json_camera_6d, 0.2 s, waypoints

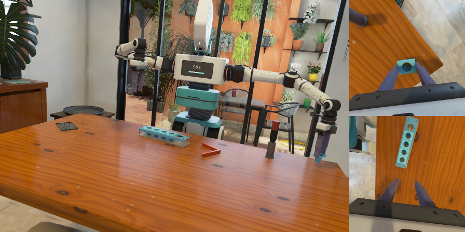R -214 -153 1491, -9 97 23, -34 18 -92, 58. L 759 197 1344, -10 97 23, 79 -6 61, 60. Base. Camera 500, 10 -97 -23
{"right": {"position": [-0.214, -0.153, 1.491], "rotation": [0.934, 0.163, -0.317, -0.344, 0.183, -0.921], "gripper": 0.058}, "left": {"position": [0.759, 0.197, 1.344], "rotation": [-0.606, -0.244, 0.757, 0.789, -0.064, 0.611], "gripper": 0.060}, "base": [0.000, 0.000, 0.000]}

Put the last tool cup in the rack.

{"right": {"position": [-0.214, -0.153, 1.491], "rotation": [0.934, 0.163, -0.317, -0.344, 0.183, -0.921], "gripper": 0.058}, "left": {"position": [0.755, 0.170, 1.335], "rotation": [-0.606, -0.245, 0.757, 0.789, -0.063, 0.611], "gripper": 0.055}, "base": [0.000, 0.000, 0.000]}
